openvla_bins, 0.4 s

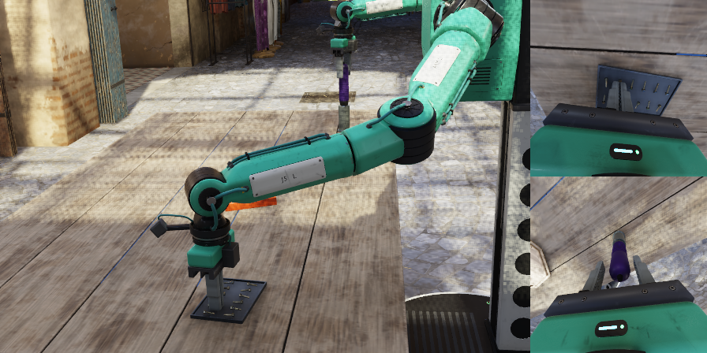R 269 -356 2294, 5 95 31, 49 -30 82, 54. L -87 223 1188, 5 95 31, 29 -31 91, 2. Base. Camera 589, -5 -95 -31

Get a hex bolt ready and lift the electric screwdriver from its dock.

129 147 134 128 128 128 125 128 128 128 128 128 128 0 128 128 128
